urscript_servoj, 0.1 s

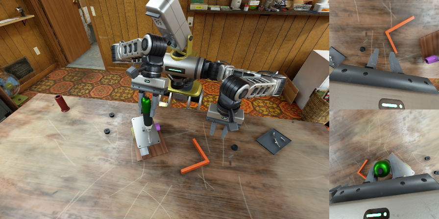R joints 118 -1 -82 54 -92 99 -124, 541 29 278, 42 0 -91, 0 -100 0, 31. L joints 112 51 -90 89 -76 107 40, 460 279 171, 0 0 -100, 0 -100 0, 30. Torso joints 218. Base. Camera 871 215 635, -69 -25 -68, -34 94 -1
servoj([2.0623, -0.0232, -1.4233, 0.9493, -1.6091, 1.7210, -2.1685]) # right
rq_move(183) # right
servoj([1.9628, 0.8908, -1.5711, 1.5531, -1.3243, 1.8736, 0.6965]) # left
rq_move(184) # left
set_torso([0.218])
set_base([0.000, 0.000, 0.0000])

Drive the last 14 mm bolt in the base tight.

servoj([2.0666, -0.0268, -1.4217, 0.9406, -1.6092, 1.7227, -2.1732]) # right
rq_move(254) # right
servoj([1.9628, 0.8916, -1.5711, 1.5542, -1.3242, 1.8730, 0.6966]) # left
set_base([0.000, 0.000, -0.0001])
